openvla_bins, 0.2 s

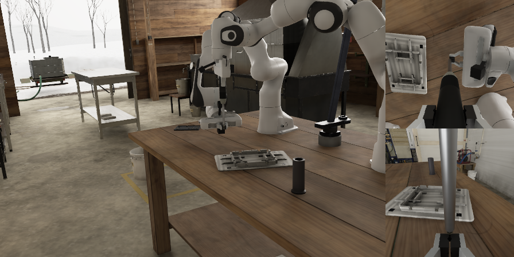R 145 -6 1733, 14 36 -92, -99 9 -11, 2. L 133 -205 1672, 3 97 24, -12 -23 97, 32. Camera 523, -6 -97 -24

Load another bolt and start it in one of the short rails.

128 128 128 128 128 128 0 128 132 129 128 128 128 1
